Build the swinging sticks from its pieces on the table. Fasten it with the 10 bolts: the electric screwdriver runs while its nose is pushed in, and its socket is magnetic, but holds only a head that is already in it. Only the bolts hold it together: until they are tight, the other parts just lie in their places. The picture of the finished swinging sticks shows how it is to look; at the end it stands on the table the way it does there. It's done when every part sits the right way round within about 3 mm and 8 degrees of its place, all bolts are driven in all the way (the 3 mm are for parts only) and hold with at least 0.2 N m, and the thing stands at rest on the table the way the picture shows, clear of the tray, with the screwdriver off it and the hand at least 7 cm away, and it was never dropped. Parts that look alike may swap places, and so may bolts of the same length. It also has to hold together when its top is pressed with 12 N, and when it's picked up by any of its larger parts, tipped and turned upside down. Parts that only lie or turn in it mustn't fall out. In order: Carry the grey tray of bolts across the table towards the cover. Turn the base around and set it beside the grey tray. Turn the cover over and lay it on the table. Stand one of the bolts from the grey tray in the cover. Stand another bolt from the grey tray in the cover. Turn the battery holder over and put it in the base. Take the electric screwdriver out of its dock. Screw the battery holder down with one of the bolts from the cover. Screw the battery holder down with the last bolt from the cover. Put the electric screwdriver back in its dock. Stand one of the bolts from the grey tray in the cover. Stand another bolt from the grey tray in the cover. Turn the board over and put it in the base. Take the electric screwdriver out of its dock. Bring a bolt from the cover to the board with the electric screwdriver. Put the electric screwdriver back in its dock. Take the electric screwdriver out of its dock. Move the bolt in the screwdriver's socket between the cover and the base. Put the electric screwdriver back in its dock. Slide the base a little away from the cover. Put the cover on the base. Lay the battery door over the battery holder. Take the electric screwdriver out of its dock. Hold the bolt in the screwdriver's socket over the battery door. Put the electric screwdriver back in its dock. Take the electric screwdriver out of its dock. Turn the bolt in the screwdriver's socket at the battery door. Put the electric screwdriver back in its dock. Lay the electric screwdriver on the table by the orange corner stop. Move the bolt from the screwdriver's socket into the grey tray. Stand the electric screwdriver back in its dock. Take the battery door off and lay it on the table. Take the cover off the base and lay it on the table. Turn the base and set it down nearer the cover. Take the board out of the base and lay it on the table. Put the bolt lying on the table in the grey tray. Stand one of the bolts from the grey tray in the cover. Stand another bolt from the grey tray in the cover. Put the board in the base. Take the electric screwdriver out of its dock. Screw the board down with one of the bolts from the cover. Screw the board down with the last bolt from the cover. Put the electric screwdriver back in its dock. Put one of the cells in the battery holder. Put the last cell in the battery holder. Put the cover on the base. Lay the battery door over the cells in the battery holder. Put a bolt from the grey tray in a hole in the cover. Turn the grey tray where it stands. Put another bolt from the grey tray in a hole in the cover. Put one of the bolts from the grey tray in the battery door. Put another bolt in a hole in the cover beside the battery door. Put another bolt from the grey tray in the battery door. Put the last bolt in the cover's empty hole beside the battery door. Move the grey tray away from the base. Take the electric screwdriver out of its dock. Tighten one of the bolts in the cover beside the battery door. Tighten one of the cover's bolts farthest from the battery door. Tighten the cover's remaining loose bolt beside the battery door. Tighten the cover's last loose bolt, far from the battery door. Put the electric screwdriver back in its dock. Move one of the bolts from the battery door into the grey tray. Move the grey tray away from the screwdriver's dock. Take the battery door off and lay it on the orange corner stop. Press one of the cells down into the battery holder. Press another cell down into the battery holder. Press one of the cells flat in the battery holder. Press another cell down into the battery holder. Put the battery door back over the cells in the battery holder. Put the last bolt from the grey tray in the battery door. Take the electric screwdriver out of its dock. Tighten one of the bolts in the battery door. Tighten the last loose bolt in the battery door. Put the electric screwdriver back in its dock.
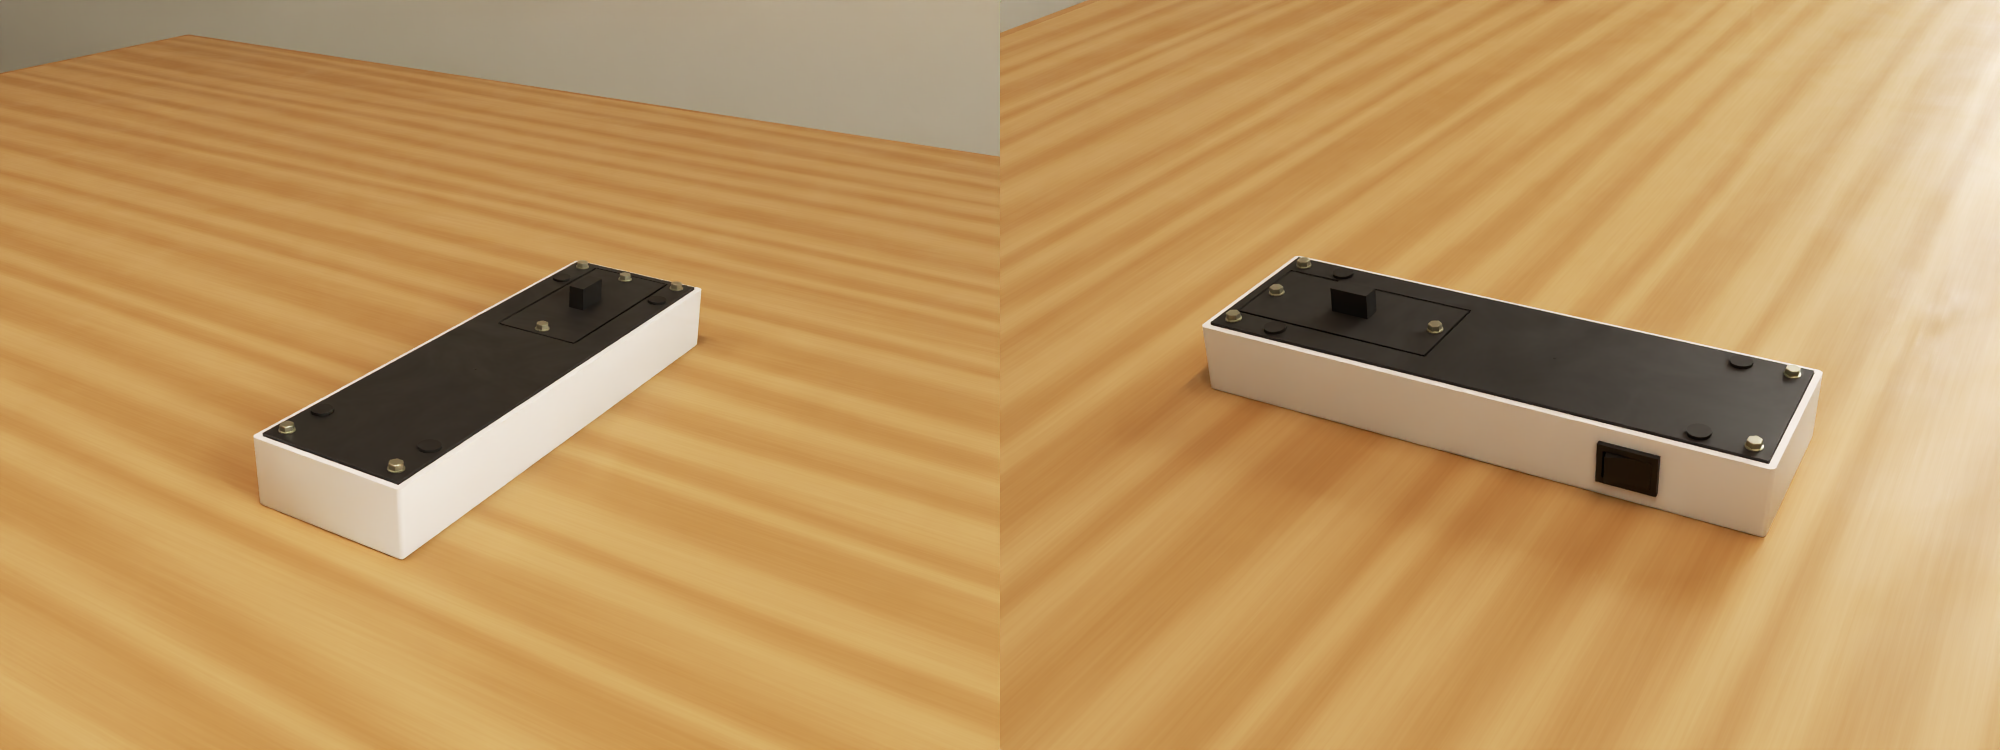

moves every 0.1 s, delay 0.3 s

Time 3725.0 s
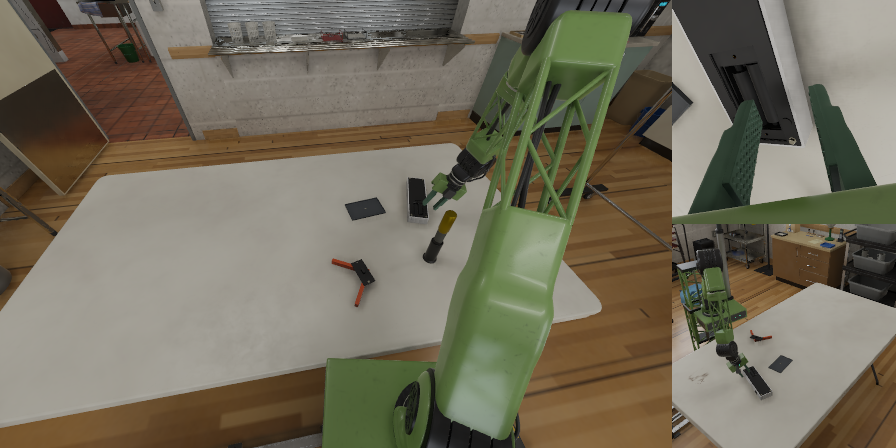C548 R590678435464593505592537486038e594516380 E502548

R499503500
hold
hold
hold
